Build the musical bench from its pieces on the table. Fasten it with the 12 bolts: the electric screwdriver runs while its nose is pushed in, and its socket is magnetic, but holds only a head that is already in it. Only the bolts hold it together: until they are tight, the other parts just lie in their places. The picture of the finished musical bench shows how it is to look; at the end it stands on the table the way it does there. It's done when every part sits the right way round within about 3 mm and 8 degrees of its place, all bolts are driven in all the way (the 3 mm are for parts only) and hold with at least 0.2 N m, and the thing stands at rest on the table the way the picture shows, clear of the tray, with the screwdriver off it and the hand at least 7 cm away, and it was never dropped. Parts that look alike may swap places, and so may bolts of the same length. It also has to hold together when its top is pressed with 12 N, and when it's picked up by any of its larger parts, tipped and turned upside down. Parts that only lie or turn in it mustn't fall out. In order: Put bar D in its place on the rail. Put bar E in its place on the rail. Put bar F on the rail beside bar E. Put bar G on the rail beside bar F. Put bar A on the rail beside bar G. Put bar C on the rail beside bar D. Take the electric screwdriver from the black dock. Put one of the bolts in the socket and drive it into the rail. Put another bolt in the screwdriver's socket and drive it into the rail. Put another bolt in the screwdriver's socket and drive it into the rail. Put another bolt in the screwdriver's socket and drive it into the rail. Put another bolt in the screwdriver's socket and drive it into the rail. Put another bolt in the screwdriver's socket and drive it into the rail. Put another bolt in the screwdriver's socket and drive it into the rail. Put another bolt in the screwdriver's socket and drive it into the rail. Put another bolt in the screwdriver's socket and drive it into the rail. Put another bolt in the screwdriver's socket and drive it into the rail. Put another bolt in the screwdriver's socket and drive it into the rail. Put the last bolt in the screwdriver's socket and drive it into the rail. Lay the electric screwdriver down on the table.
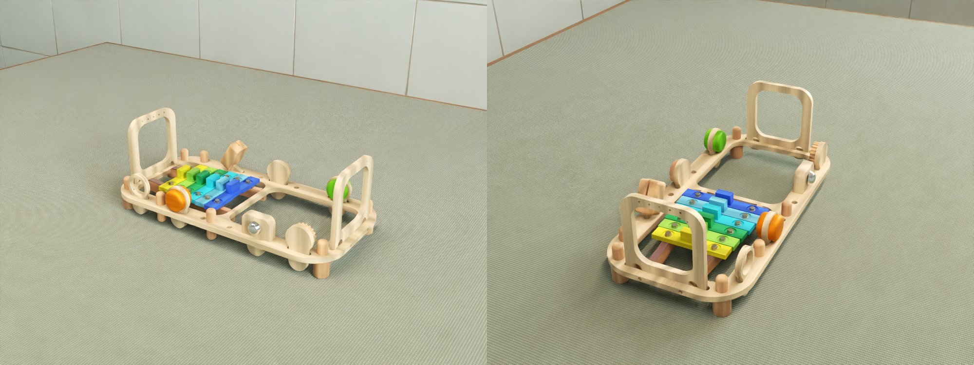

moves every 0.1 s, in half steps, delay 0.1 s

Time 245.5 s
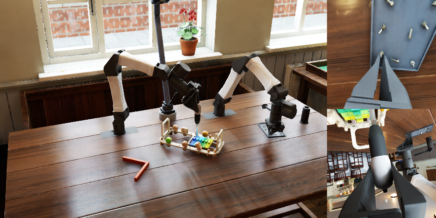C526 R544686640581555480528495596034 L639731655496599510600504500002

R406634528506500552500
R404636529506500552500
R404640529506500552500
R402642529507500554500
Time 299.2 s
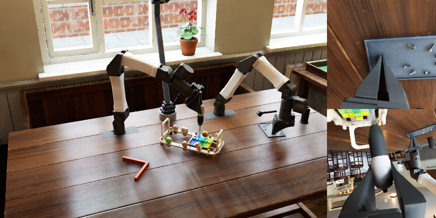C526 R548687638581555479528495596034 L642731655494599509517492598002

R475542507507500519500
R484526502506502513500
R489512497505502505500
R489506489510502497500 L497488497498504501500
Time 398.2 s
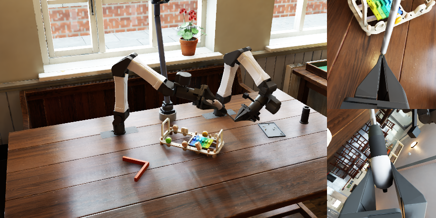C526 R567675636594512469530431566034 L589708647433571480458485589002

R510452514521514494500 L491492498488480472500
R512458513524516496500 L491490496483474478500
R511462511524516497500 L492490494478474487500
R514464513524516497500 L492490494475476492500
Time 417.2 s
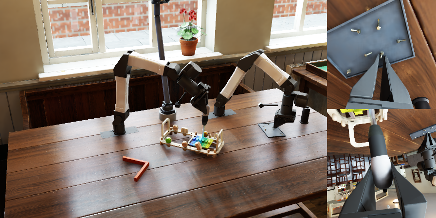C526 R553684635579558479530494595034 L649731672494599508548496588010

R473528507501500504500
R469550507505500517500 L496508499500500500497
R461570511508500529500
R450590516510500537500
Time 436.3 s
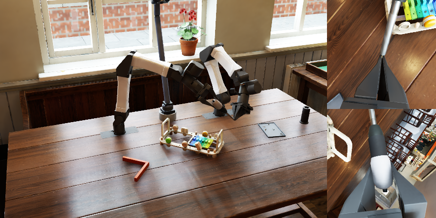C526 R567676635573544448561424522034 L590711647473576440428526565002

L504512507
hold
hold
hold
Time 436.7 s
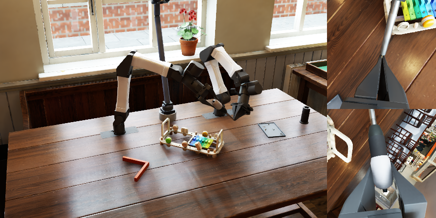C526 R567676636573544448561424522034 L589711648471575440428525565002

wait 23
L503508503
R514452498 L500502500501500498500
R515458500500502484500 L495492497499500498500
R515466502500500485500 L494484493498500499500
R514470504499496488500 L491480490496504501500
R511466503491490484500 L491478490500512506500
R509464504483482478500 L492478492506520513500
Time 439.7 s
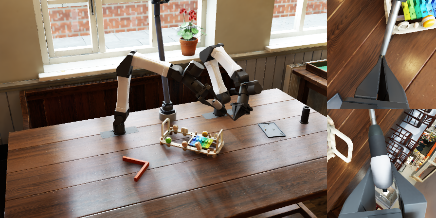C526 R567676636574544449561424523034 L589711648472576441428524565002

R508464506478478475500 L492478494509526518500
R508464508476474473500 L491480496512528520500
R508464508476474473500 L489480497514528521500
R506462507476474473500 L490478494514526521500
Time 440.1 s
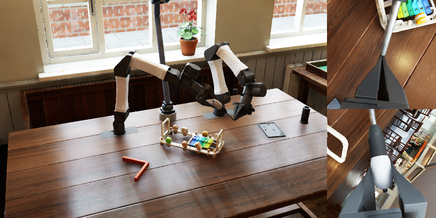C526 R567676636582533454552424539034 L589710648459579454436511576002

R504462507476474473500 L490478494514526521500
R503460510475474476500 L488478495514528519500
R503462510475474476500 L490480494516526519500
R502464508475474476500 L492480494516526519500
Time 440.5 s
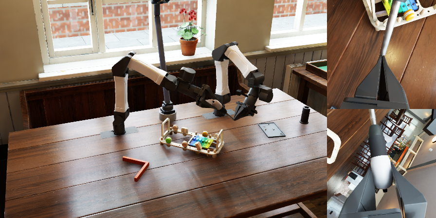C526 R567675636590521462540427555034 L588708649446579471448495585002

R503470510477476477500 L492482494513522517500
R503472510480480481500 L494484493511518516500
R505474509486486485500 L494486493507512510500
R506472507
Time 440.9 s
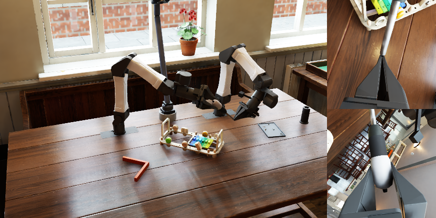C526 R566675636595511471528431567034 L588707649437577487460483590002

R505466503494496487500 L498492494
R506456498496498485500 L501498496498500501500
R505450496495498483500 L506504498
R505446496495498481500 L511512503499500498500
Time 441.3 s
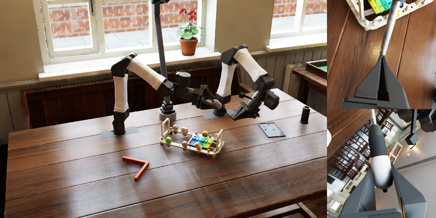C526 R566675636595510472527432569034 L588707649436576489462481590002

R505446496 L512514505
R505444496 L512516507
L514516506501498498500
hold
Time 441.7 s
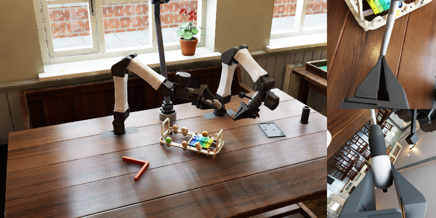C526 R566675636596510473526432569034 L588707649435575488462482591002

hold
hold
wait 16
L513514503502500493514
R503440495 L507506502501500496508
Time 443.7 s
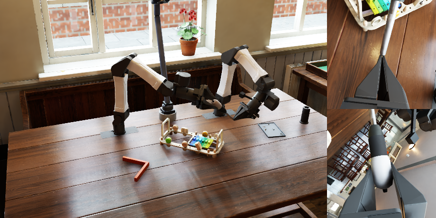C526 R566675636596510473526432569034 L588707649435575488462481591009

R501438496496500478500 L498496501500502500500
R501438496 L496494501
R501438498 L498494501
L506494500
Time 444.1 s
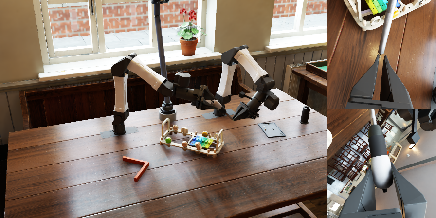C526 R566675636596510473526432568034 L587707650434575489463480591010

R502436499 L513492501
L518488503
R501434498 L527488507
R501428496 L535490513495508495500
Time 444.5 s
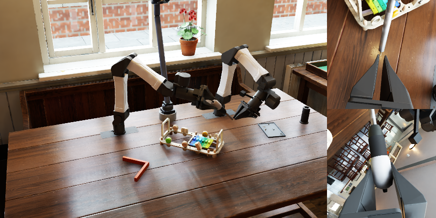C526 R566675636596510473526432568034 L590705650435575489463481591010

R500422494493500481500 L540496518487520491500
R507422488489498489500 L543506521479534483500
R516424481484498500500 L546520525471546477500
R526422474475494513500 L547528528468556474500
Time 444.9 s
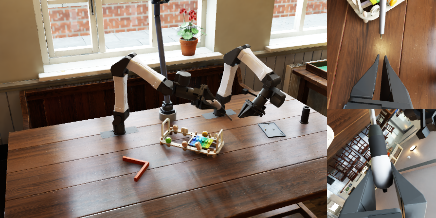C526 R566674634595515473530436571034 L597705654440579491478494597010

R531426471468492526500 L550534532467562472500
R528434474465486537500 L554536531467566470500
R517444479462484544500 L556536530469566469500
R500452485463480548500 L562534530471568471500
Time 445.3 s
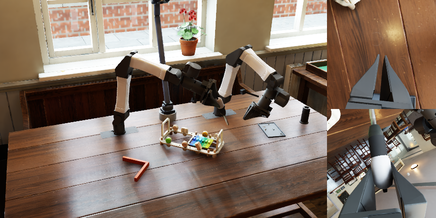C526 R569672631589539476539460583034 L605711659451587496517514598010

R486460487465476545500 L566532529474570472500
R480472495471474539500 L572532528476572473500
R479484498476476532500 L575530525480568474500
R486496502481482520500 L559522517486550481500
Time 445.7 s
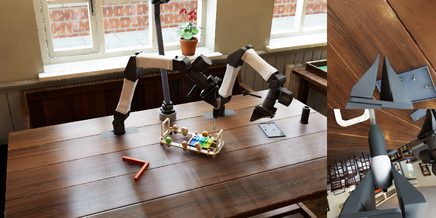C526 R564674630575563481535487593034 L617716665465594501558521579010

R497500503486488508500
R507490502489494497500 L513506503497510497500
hold
hold
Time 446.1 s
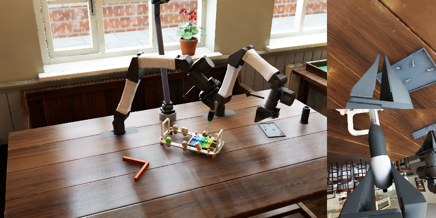C526 R561678630571568481531494595034 L620717666469595501567521571010

hold
hold
L513504501499508496500
L537512504495530489500
R513474496 L563516511491552482500
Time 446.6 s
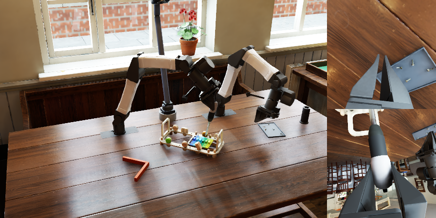C526 R561678630570569481531494595034 L621718666470595502570520569010

R515484502 L580518513492568477500
R514490506 L589516513494572477500
R514488506496500487500 L586516511496570478500
R513476503 L577518510497564482500
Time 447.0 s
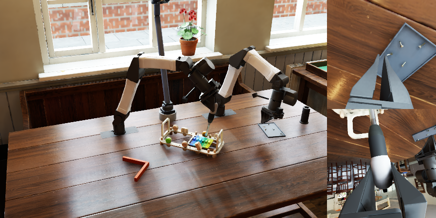C526 R562681631570569481531494595034 L634720668484599507592512536010

R514464498 L563524510501552487500
L544528509500536492500
L526530505501520496500
R514456498 L514526504
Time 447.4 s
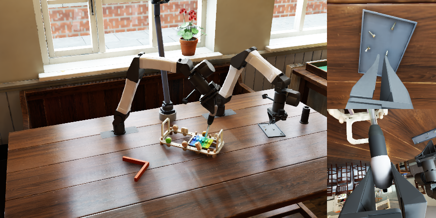C526 R562683632569570482531494595034 L644724670494599509600505508010

L505518503
hold
hold
hold
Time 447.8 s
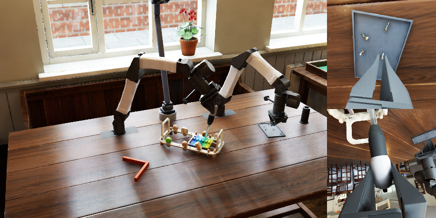C526 R562683632569570482531494595034 L645726670495599509600505506010

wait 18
R513456496
R510452493
R510450491
R509450489
R507448488
R510452493
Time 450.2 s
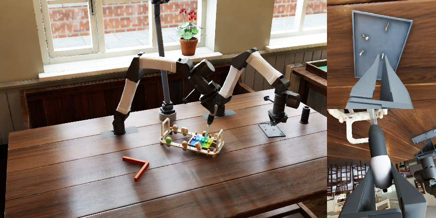C526 R561682631570569482531494595034 L645726670495599509600505506010

R513458501
R513460501
R513462501
hold
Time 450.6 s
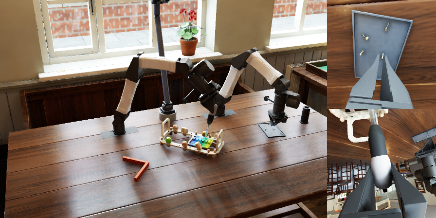C526 R561682631570569481531494595034 L645726670495599509600505506010

hold
hold
hold
hold
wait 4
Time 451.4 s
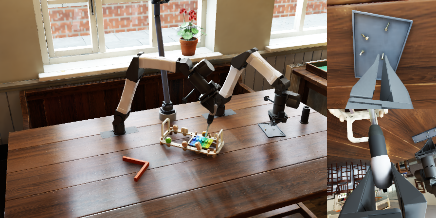C526 R561682632570569481531494595034 L645726670495599509600505506010

hold
R514462498
R514466498
R514468498
R514470498
R514468498
R514468498
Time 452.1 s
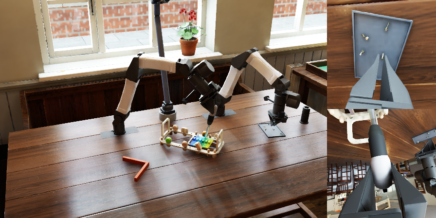C526 R561683632570569481531494595034 L645726670495599509600505506010

R514466498
R514466498
R514464498
R514464498
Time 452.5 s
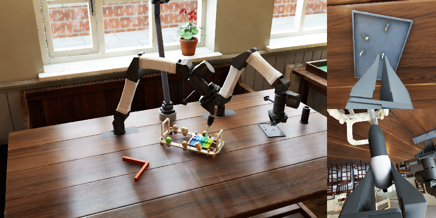C526 R562684632570569481531494595034 L645726670495599509600505506010

R514464498
hold
R513464496
hold
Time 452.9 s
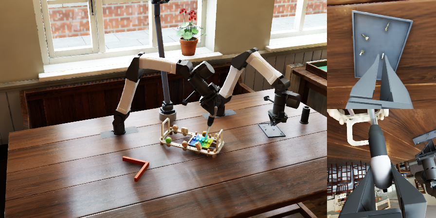C526 R562685631570569481531494595034 L645726670495599509600505506010

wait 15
R512462497
R510462499493500483500
R507462502492500479500
R502462499494500477500
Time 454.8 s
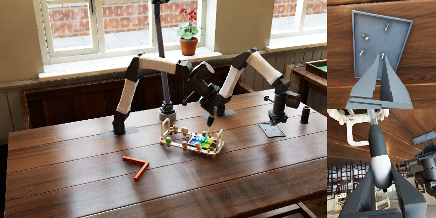C526 R561685632571568481531494595034 L645726670495599509600505506010

R500462500494500477500
R503462503492500479500
R506464500493500481500
R510464497495500483500
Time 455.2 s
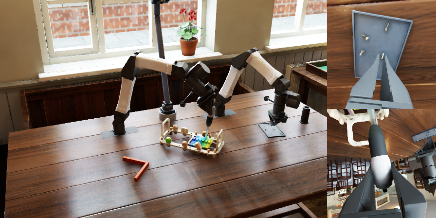C526 R559685632574565480531494595034 L645726670495599509600505506010

hold
R516464498
R520464497
hold
R520464497
R518466497
R513466496
R508472500
R499480504
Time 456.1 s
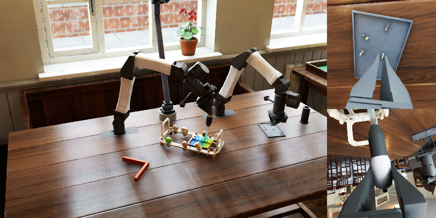C526 R559685633575563480531494595034 L645726670495599509600505506010

R492484502496500485500
R490488507496500485500
R488490510496500485500
R485492506496500485500
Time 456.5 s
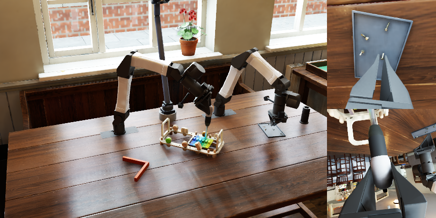C526 R557685633578559479531494595034 L645726670495599509600505506010

R485494506496500487500
R485496506496500487500
R487498504497500488500
R490498507497498490500
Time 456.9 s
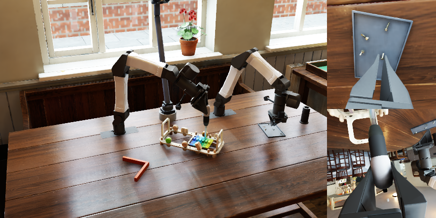C526 R554684634582553477530494595034 L645726670495599509600505506010

R493498506
hold
hold
R501498502499500498500
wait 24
R500502500500500500500
R504512499503500510500 L503508503
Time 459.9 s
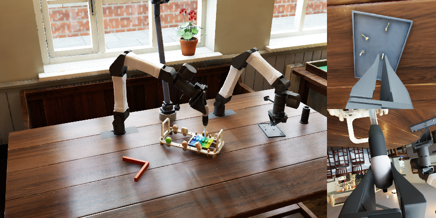C526 R553684634583551477530494595034 L645726670495599509600505506010

R506528498505500519500 L505514503502498499500
R493548498507502527500 L507522502502496499500
R477568506509500531500 L507526504
R457588510510502535500 L505524503
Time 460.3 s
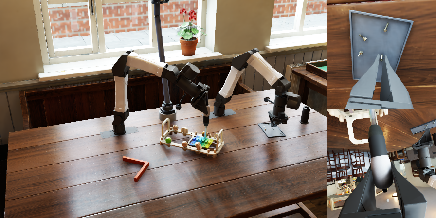C526 R554685634580555477530495595034 L646729670495599509600504507010

R446604515512500542500 L502520501
R435620514514502550500 L502516501500498500500
R427632520515500554500 L503512503
R422632519516502556500 L501510502
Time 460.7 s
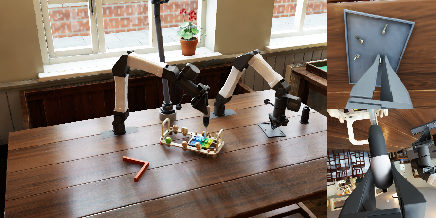C526 R554686634580556478530495595034 L646731670495599509600504507010

R423634521
R422634518516502556500
L499510502501498502497
R421632522
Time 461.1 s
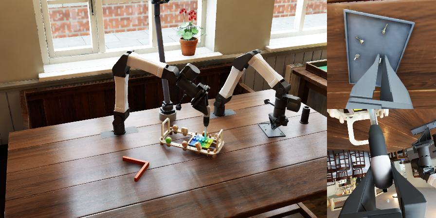C526 R554686634580556478530495595034 L646731670495599509600504507008

R421634522 L499510502
hold
L499510502502498501497
hold
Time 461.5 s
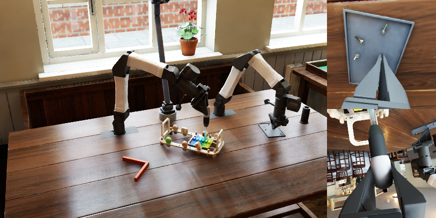C526 R554686634580556478530495595034 L646731670495599509600504507002

R420632520
hold
hold
L499510502501498502507
